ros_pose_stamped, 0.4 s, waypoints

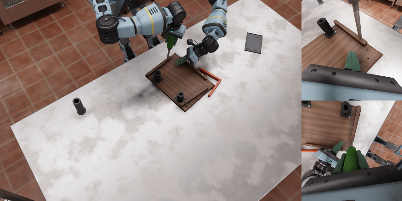R 450 -74 950, -8 1 -100, -84 -54 6, 33. L 493 -43 792, -35 -70 -62, -68 64 -34, 0. Base. Camera 1117 -696 1961, -39 29 -88, 59 81 1
right_pose: {position: {x: 0.4497, y: -0.0738, z: 0.9499}, orientation: {x: 0.876, y: -0.481, z: -0.039, w: 0.015}}
right_gripper: {position: 0.0330}
left_pose: {position: {x: 0.4925, y: -0.0428, z: 0.7915}, orientation: {x: 0.290, y: -0.852, z: 0.306, w: 0.311}}
left_gripper: {position: 0.0000}
base: {forward: 0.0000, left: 0.0000, turn_left: 0.000}

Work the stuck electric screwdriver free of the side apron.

right_pose: {position: {x: 0.4503, y: -0.0762, z: 0.9476}, orientation: {x: 0.875, y: -0.481, z: -0.039, w: 0.028}}
right_gripper: {position: 0.0235}
left_pose: {position: {x: 0.4911, y: -0.0432, z: 0.7689}, orientation: {x: 0.296, y: -0.857, z: 0.292, w: 0.303}}
left_gripper: {position: 0.0002}
